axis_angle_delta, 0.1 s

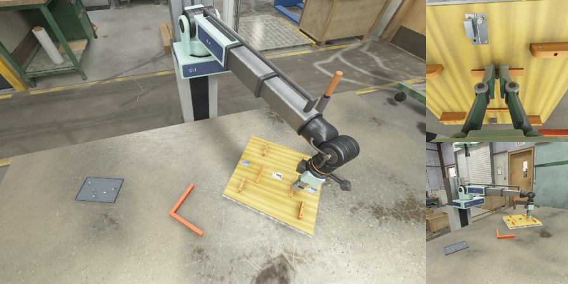R 804 166 42, -10 -9 -99, 74 -67 -1, 6. Base. Camera 1029 -201 670, -61 16 -77, 26 96 -1

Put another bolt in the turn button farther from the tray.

position: 0.0 0.0 -0.1; rotation: -1.00 0.07 0.00 0.4; gripper: 0.4
base: 0.0 0.0 0.0
